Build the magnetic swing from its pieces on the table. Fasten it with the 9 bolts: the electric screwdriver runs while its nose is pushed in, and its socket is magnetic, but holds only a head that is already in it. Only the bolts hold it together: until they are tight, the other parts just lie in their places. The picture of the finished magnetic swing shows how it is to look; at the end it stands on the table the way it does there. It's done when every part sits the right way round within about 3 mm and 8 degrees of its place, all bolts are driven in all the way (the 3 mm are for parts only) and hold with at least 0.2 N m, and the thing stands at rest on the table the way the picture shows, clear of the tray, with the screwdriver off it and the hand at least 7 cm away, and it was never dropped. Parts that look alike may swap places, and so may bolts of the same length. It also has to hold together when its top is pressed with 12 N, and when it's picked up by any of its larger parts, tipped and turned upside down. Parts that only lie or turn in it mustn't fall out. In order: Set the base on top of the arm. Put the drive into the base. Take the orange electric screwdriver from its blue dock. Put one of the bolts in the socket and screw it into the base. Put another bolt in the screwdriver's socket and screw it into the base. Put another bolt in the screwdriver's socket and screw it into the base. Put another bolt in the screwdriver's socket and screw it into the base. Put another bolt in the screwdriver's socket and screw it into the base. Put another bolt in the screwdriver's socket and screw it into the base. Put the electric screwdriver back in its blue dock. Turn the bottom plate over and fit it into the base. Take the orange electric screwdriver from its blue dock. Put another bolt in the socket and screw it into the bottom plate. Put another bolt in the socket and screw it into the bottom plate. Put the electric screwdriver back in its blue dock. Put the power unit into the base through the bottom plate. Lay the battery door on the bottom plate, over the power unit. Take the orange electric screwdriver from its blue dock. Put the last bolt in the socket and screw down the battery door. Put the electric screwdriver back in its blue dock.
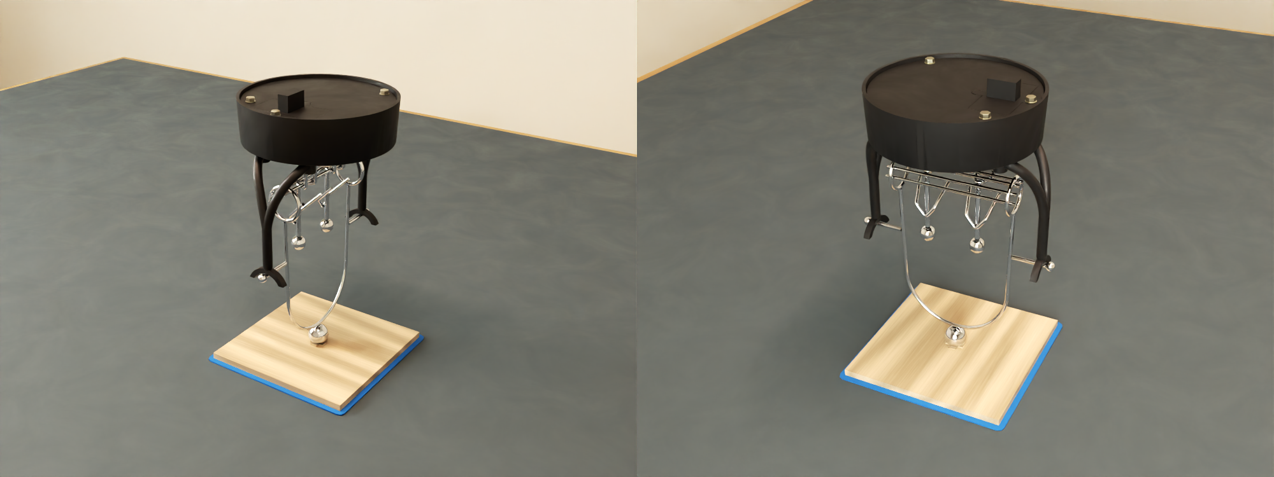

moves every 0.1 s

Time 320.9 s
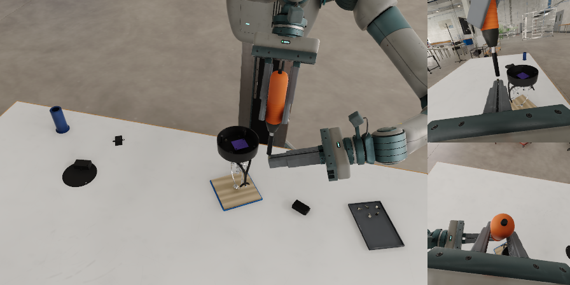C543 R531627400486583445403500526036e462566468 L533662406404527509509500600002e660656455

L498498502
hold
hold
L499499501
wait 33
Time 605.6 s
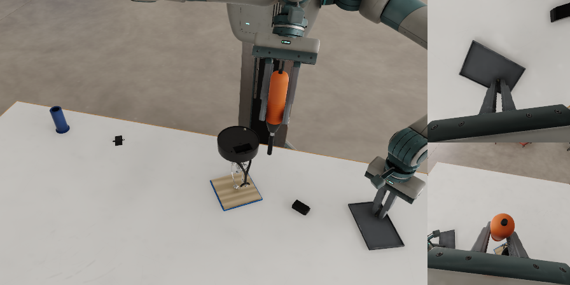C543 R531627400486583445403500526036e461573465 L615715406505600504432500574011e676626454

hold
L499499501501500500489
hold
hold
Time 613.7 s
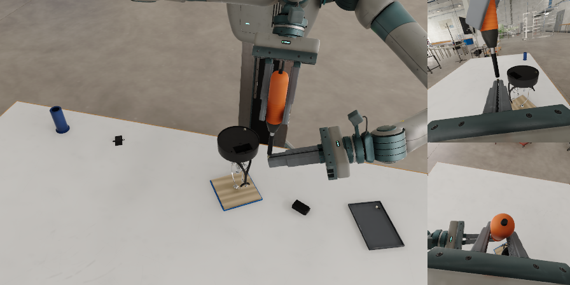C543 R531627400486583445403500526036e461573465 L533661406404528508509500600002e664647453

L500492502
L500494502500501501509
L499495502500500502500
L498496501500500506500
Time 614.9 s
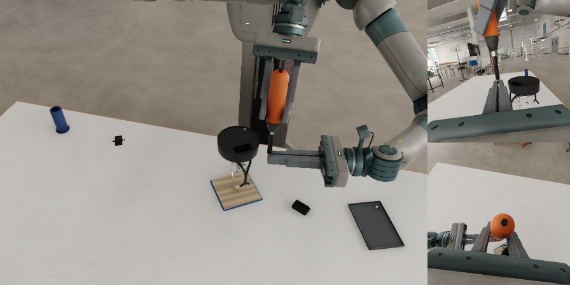C543 R531626400486582445403500526036e461572465 L532658406400501509509500600003e659663459

hold
hold
hold
L500497502
L500497501
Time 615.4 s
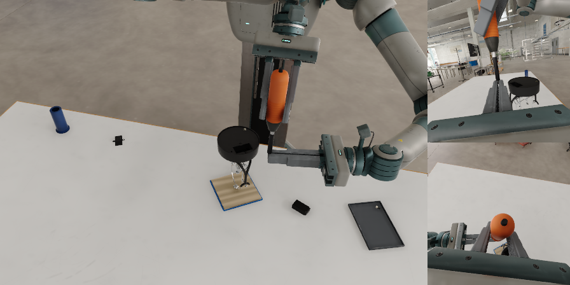C543 R531626400486582445403500526036e461572465 L532658406400501509509500600003e660662459

hold
hold
L499498501
L498499501
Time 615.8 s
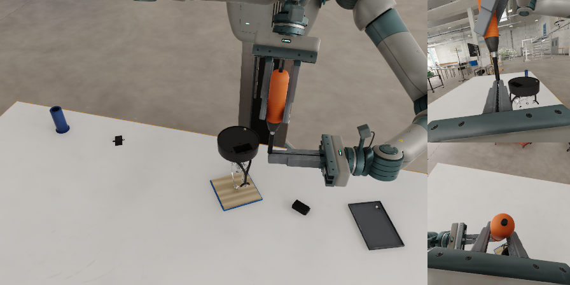C543 R531626400486582445403500526036e461573465 L533658406400501509509500600003e660662459

L499500502
L499500502
hold
hold
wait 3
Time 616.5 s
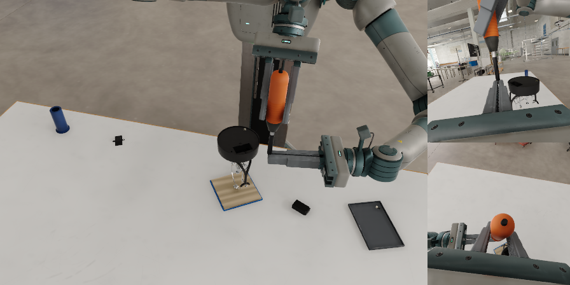C543 R531627400486582445403500526036e461573465 L532658406400500509509500600003e659663460

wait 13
L499498502500500500515
L499498502500500500509
hold
L500500501
hold
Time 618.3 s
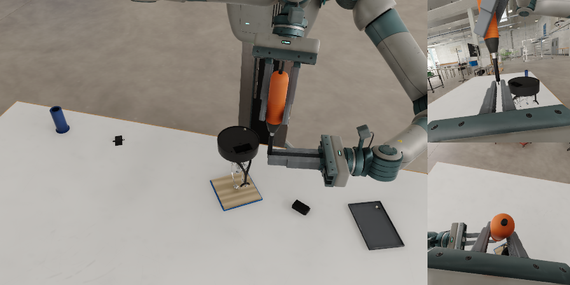C543 R531627400486583445403500526036e461573465 L532658406400500509509500600012e659663460

L502504501500500499500
L504509501500500498500
L506513501500500497500
L506512501
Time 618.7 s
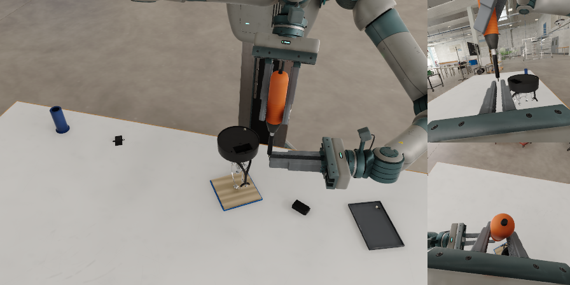C543 R531627400486583445403500526036e461573465 L534661406400502509509499600012e660663460

L504508501499500498500
hold
hold
L499499502
hold
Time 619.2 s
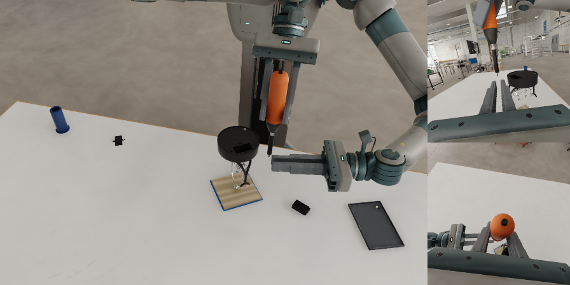C543 R531627400486583445403500526036e461573465 L535663406401504509509500600012e661663461

hold
hold
hold
hold
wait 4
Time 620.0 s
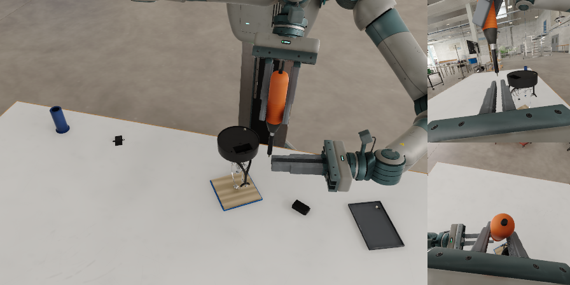C543 R531627400486583445403500526036e461573465 L535663406401504509509500600012e661663461

hold
hold
hold
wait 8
L499498502500500500503
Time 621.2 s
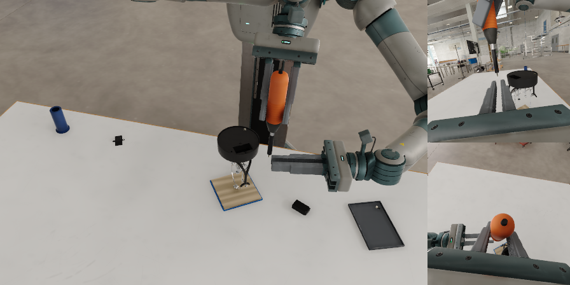C543 R531627400486583445403500526036e461573465 L535663406401504509509500600012e661663461

R497493503 L497498507
R493488505 L495497513500500500494
R481487512 L492496523
R466491521 L489495530500499500494e508498506
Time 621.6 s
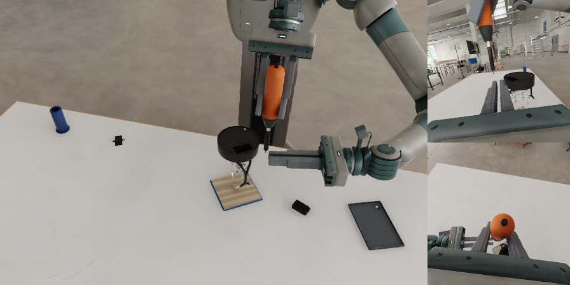C543 R527624402486582445403500526036e459571466 L533663411401504509509500600003e662663462

R453496528 L487494535
R448499530 L486494536500500500495
R457508525 L487494534
R472519517 L490495531
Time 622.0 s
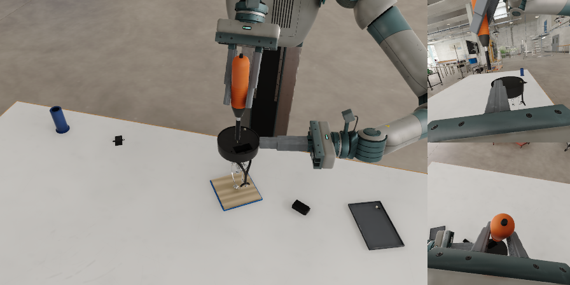C543 R511625411486582445403501525036e442572474 L528661423400504509509500600000e665662464

R487523509 L493498524
R496520504 L496501516
R499512502 L497504509
R499508502 L498504505
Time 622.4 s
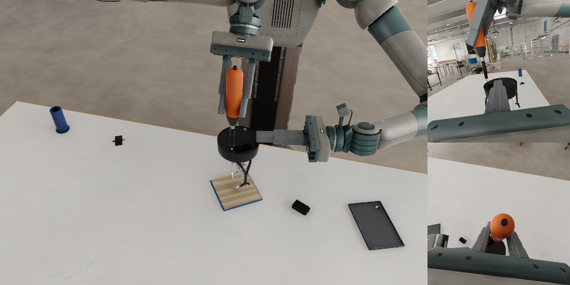C543 R509633412486583445403500526036e438576474 L527662428400503509509500600000e667662466

L498503503
R499501503 L499502502
L499501501
hold
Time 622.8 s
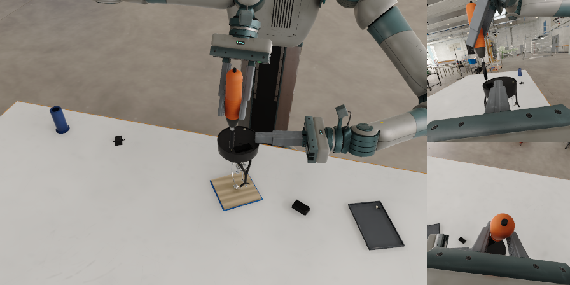C543 R509634412486583445403500526036e438577474 L527662428400503509509500600000e666663466

hold
hold
R499498501
hold
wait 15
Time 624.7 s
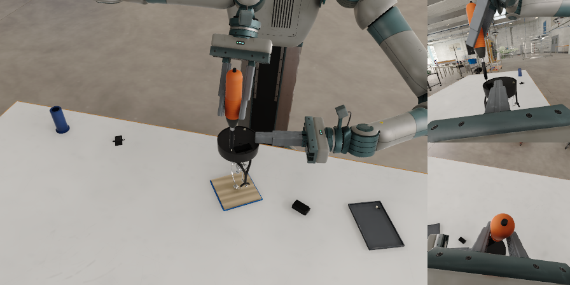C543 R509634412486583445403500526036e438577474 L527662428400503509509500600000e666664466

hold
hold
hold
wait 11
R499499502
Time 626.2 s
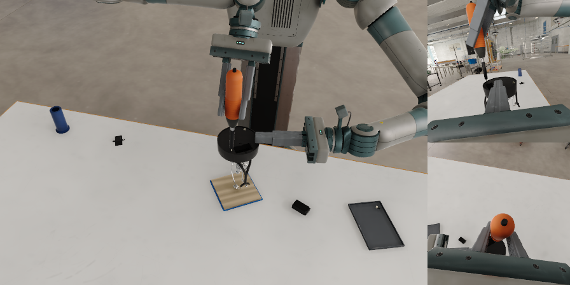C543 R509634412486583445403500526036e438577474 L527662428400503509509500600000e666664466

R499501502
R499503502
R500503502
hold
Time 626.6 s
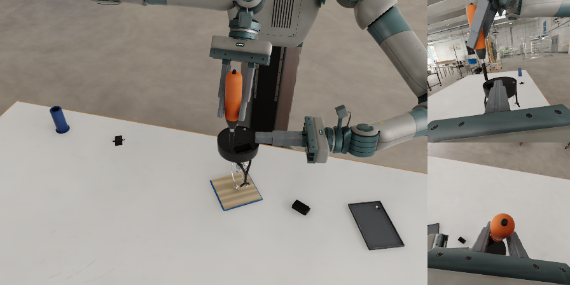C543 R509635412486583445403500526036e438578473 L527662428400503509509500600000e666664466

R500500502
hold
R499499502
R499499501
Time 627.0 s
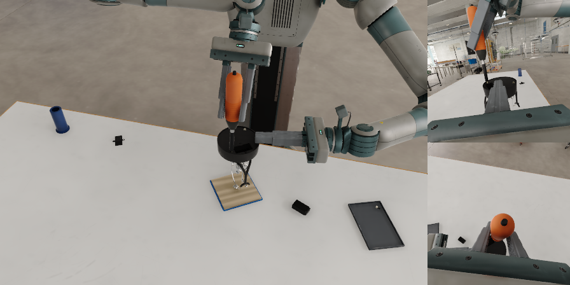C543 R509636412486583445403500526036e438578473 L527662428400503509509500600000e666664466

hold
hold
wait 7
R499499502
R499500502
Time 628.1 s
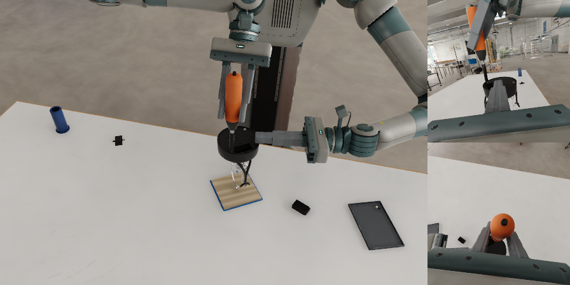C543 R509636412486583445403500526036e438578473 L527662428400503509509500600000e666664466

R499501502
R499502501
R499503501
R499504500
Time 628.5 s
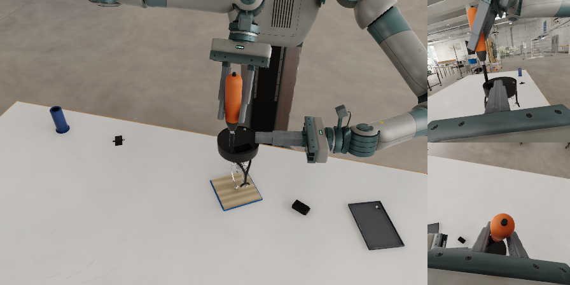C543 R509636412486583445403501526036e438579473 L527662428400503509509500600000e666664466

hold
hold
R499502501
hold
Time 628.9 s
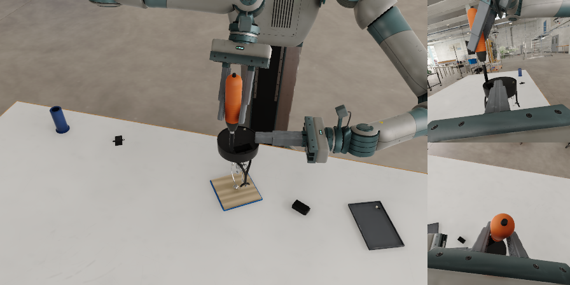C543 R509637412486583446403500526036e438579473 L527662428400503509509500600000e666664466

hold
hold
hold
hold
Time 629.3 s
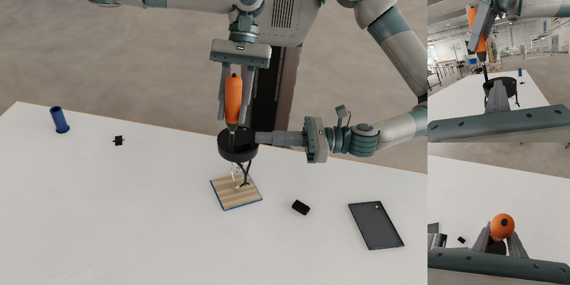C543 R509637412486583446403500526036e438579473 L527662428400503509509500600000e666664466

hold
hold
hold
hold
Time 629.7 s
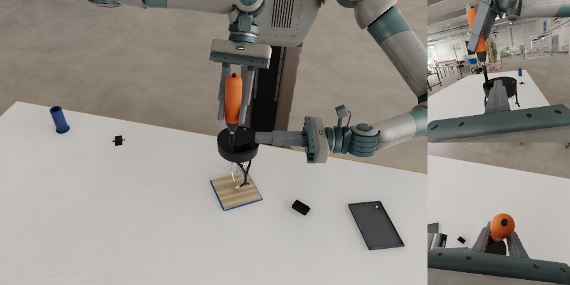C543 R509637412486583446403500526036e438579473 L527662428400503509509500600000e666664466

hold
hold
hold
hold
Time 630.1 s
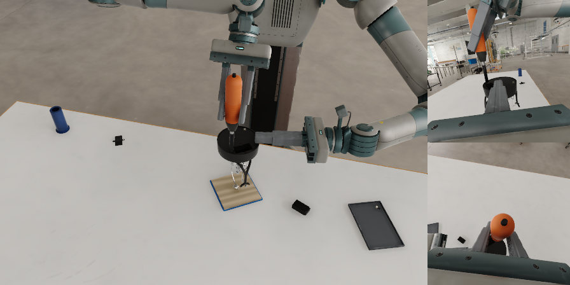C543 R509637412486583446403500526036e438579473 L527662428400503509509500600000e666664466

hold
hold
R499502501
hold
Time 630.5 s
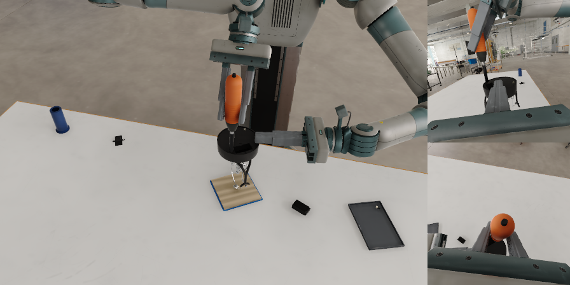C543 R509637412486583446403500526036e438579473 L527662428400503509509500600000e666664466

hold
R499502500
R499503500
R499503501
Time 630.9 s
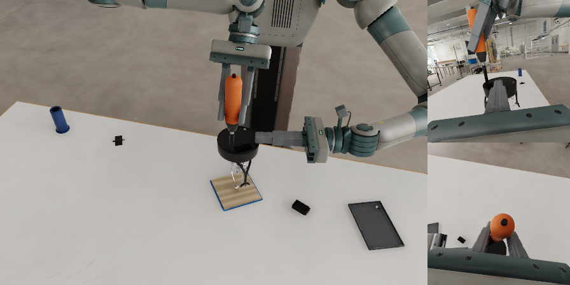C543 R509637412486583446403500526036e438579473 L527662428400503509509500600000e666664466

hold
hold
hold
hold
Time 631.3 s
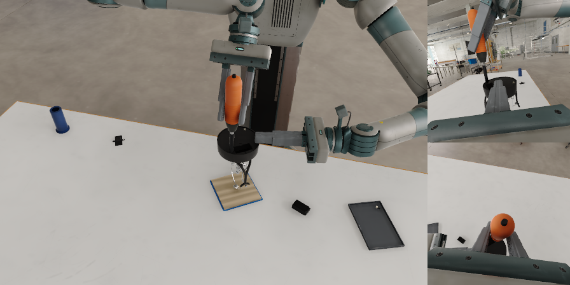C543 R509637412486583445403500526036e438579473 L527662428400503509509500600000e666664466

hold
hold
R499502500
hold
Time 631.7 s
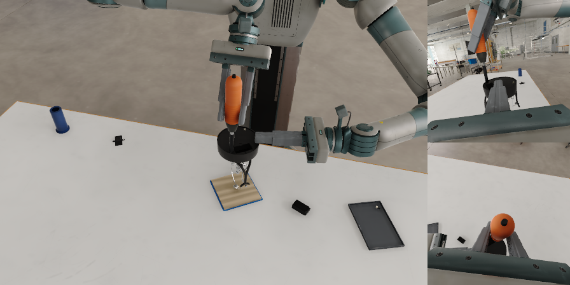C543 R509637412486583446403500526036e438579473 L527662428400503509509500600000e666664466

R500502501
R500502501
hold
R499502501
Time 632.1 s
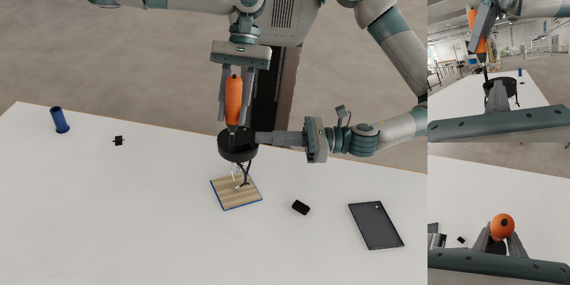C543 R509638412486583446403500526036e438579473 L527662428400503509509500600000e666664466

hold
R499503501
hold
hold
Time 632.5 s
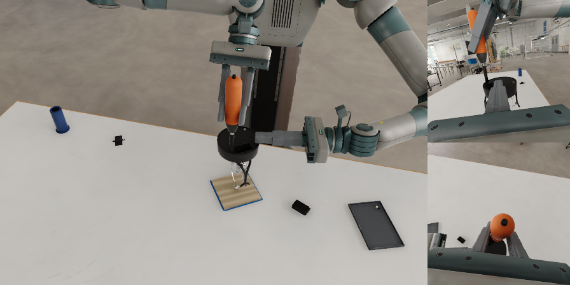C543 R509638412486583445403500525036e438580473 L527662428400503509509500600000e666664466

hold
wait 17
R499501501 L500501501
R499500501
R499499501
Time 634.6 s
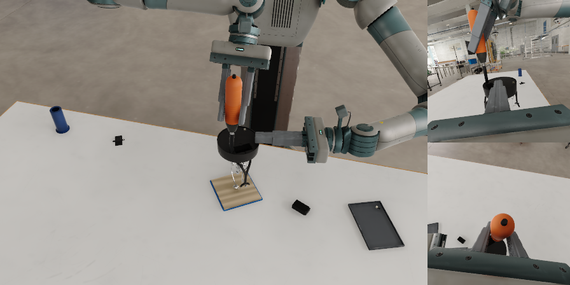C543 R509638412486583445403500526036e438580473 L527662428400503509509500600000e666664466

R499498501
R499497501
R499496501
R499494501
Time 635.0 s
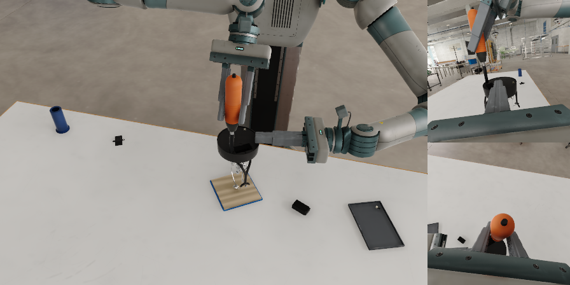C543 R509637412486583446403501526036e438579473 L527662428400503509509500600000e666664466

R500489501
R499482501
R495475504499501500500
R487472510500503499500
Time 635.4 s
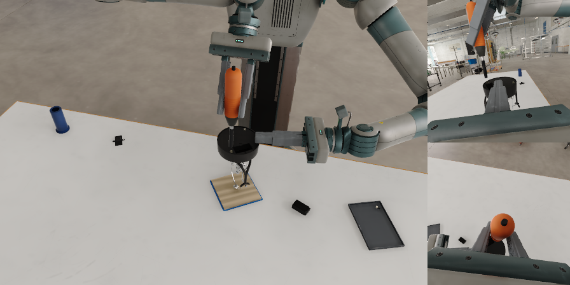C543 R508631413486583445403501526036e438577474 L527662428400503509509500600000e666664466

R474475517501506498500 L503500501
R459488526503509498500 L509497500
R448502531503512498500 L520493499500500499500
R443509534504513498500e459506529 L533487497501500497500
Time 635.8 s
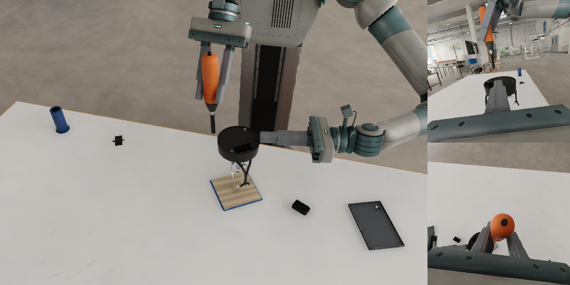C543 R494628421482584449407502537036e428574481 L531661427400504509509499600000e668663467

R442511535503514498500 L538491496504499491514
R442511536503514499500 L535506495509499480510
R442512535503514499500 L528522494514497471505
R441512533503514499500 L522531491517495466500
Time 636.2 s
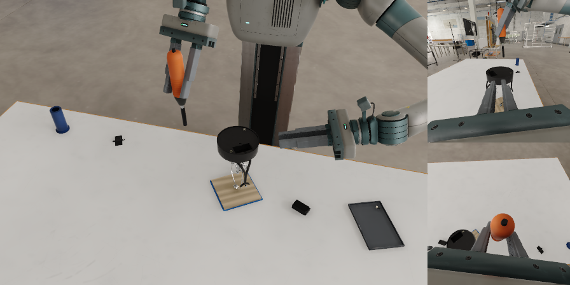C543 R473633433476586456415503552036e414577493 L543664425404527509505486599019e678647466

R440512533503514499500e463511541 L519535491517492464512
R440511533503514499500 L518536491517490463500
R441510534502514500500 L519535491515487462509
R442510535502514500500 L520534491514485461500
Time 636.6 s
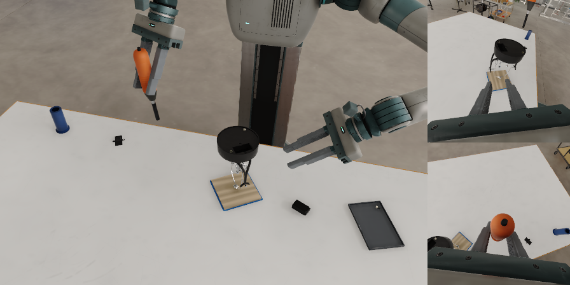C543 R452637445470588463425502566036e401581509 L549677422424565508483469593037e677630456

R443511536501514500500 L521534490512483461508
R443511536501514500500e474514549 L522534490511482462500
R442512537501514501500 L523533490508481463509
R442512537501514501500 L523531491506480463500
